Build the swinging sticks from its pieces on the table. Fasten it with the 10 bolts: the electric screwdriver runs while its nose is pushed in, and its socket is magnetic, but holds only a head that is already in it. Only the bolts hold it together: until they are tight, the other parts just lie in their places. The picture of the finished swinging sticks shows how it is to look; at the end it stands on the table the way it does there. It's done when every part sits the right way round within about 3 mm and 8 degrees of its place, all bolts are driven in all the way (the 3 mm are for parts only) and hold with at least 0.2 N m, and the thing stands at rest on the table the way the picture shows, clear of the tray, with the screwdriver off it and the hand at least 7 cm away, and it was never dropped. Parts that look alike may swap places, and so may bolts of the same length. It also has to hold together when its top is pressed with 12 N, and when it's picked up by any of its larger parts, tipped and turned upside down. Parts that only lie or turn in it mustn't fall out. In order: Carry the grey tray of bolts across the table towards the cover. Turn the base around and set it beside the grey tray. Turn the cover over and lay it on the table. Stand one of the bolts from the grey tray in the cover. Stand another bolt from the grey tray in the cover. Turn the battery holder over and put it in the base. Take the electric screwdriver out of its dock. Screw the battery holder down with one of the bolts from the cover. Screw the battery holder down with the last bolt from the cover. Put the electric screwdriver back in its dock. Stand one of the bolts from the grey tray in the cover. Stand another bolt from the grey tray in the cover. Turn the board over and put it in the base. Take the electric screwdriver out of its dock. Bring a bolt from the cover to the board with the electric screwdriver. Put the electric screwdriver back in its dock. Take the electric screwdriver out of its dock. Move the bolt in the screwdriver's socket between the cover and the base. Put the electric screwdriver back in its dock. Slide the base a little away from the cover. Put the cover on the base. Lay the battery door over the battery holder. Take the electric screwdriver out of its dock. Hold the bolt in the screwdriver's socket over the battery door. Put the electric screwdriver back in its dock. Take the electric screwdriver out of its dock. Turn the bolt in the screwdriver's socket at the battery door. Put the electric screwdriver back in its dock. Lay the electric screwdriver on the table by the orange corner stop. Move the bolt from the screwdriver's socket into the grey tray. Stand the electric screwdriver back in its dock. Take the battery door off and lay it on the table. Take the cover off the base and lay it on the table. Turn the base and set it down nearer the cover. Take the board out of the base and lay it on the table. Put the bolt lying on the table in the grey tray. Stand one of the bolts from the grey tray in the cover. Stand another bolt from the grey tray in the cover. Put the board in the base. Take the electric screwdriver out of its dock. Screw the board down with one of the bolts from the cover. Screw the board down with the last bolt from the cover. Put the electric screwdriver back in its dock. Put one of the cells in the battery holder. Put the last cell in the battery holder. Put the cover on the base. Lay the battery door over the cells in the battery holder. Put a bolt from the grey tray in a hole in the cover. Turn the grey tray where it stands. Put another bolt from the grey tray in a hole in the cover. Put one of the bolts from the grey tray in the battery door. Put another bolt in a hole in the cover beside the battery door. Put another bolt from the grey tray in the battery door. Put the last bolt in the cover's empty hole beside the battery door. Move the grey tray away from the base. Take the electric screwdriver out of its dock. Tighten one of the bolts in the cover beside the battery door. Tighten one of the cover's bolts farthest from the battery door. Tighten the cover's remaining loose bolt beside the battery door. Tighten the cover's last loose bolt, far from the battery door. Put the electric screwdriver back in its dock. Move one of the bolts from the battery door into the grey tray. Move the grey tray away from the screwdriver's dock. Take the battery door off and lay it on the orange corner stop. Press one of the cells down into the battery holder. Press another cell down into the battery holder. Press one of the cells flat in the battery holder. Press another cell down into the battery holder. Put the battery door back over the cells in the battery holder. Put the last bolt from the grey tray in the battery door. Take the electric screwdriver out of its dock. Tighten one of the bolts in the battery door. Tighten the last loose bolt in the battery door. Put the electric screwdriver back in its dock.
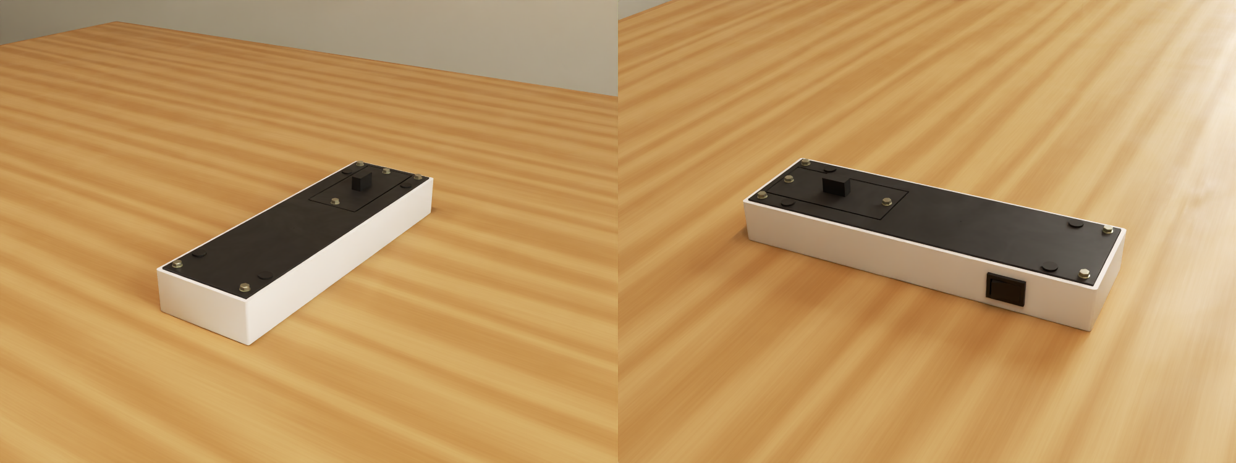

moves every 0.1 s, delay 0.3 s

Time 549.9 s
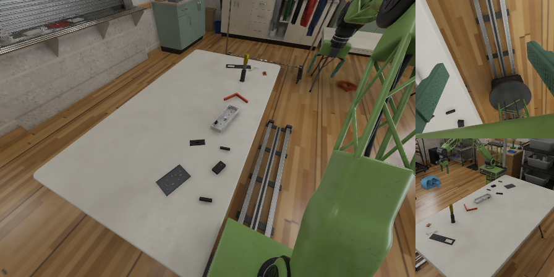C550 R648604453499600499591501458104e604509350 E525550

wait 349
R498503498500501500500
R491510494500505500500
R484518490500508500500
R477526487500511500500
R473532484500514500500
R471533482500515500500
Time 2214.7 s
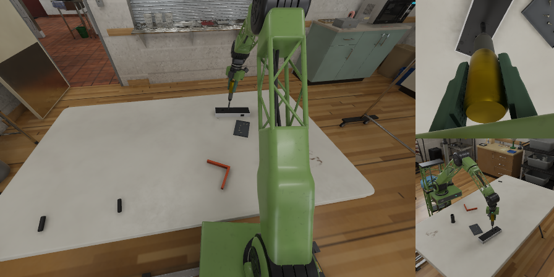C548 R537641484489599491566501425034e546518389 E502548

hold
hold
hold
R499500498
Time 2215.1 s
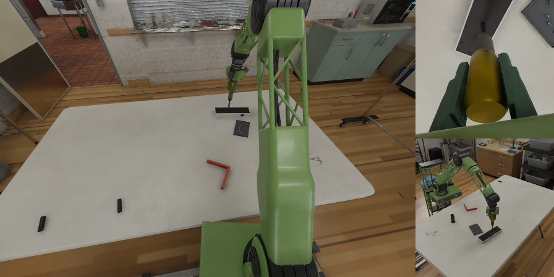C548 R537641484489599491566501425034e546518389 E502548

R499501497
R499500497
hold
hold
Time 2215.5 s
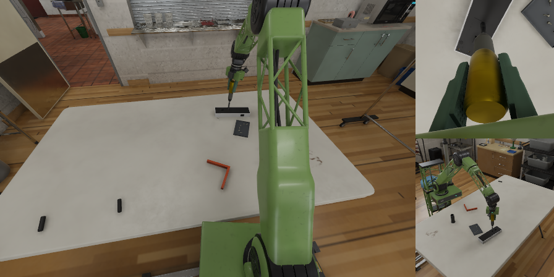C548 R537641483489599492566501425034e546517389 E502548

hold
R500499500
hold
hold
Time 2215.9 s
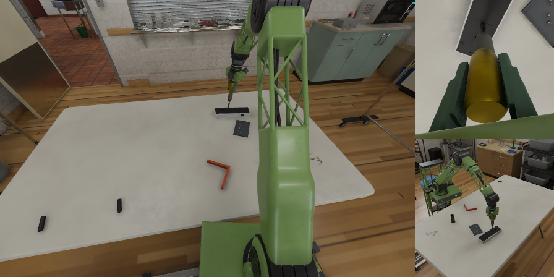C548 R537641483489599492566501425034e546517388 E502548

hold
hold
hold
R499500500
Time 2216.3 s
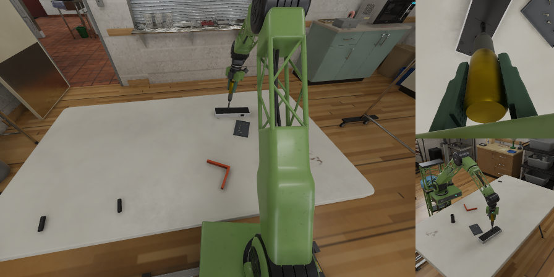C548 R537641483489599492566501425034e545517389 E502548

hold
hold
hold
hold
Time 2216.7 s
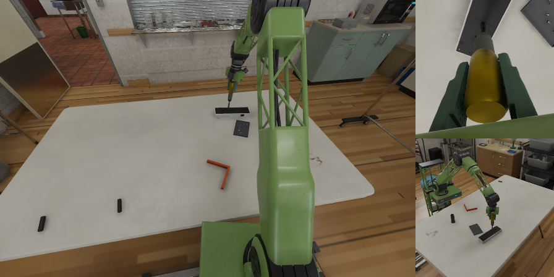C548 R536641483489599491566501425034e545517389 E502548

hold
hold
hold
hold
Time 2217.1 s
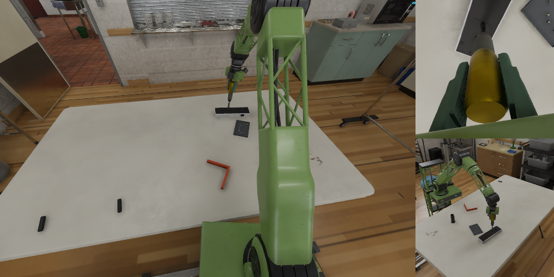C548 R536641483489599491566501425034e545517389 E502548

hold
hold
R499501501
hold
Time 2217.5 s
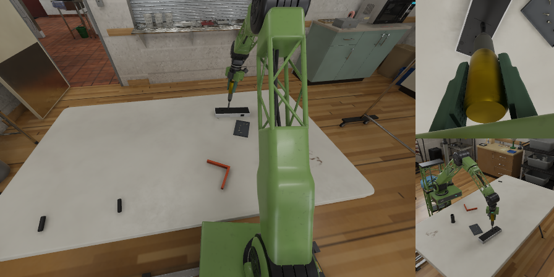C548 R536641483489599491566501425034e545517389 E502548

hold
hold
hold
hold
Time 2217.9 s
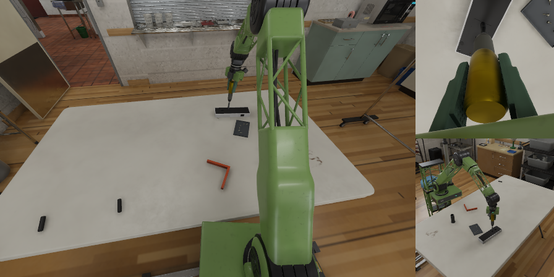C548 R536641483490599491566500425034e545517389 E502548

hold
hold
hold
hold
